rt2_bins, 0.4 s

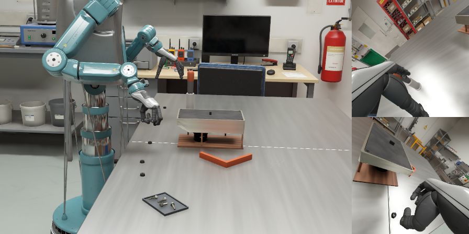R 203 -455 833, 3 -4 -100, 54 -84 5, 14, tips 18 27 106, 17 68 108, 6 44 74. L 346 -15 943, 0 0 -100, -100 0 0, 96, tips 15 12 123, 21 -106 124, 4 -106 125. Base. Camera -13 -2102 1323, 18 95 -26, 98 -18 2

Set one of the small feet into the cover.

0 122 130 101 128 128 122 217 128 128 128 128 128 128 128 128 128 128 128 128 128 128 128 0 128 128 128 128 128 128 128 128 128 128 128 128
